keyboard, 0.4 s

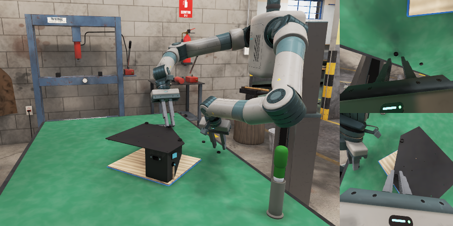R 0 336 1171, 16 84 -52, -96 0 -28, 17. L 235 450 1197, 26 84 48, -88 0 48, 36. Base. Camera 486, 0 24 97, 100 0 0

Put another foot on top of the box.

R> d1 f6 s3 x6
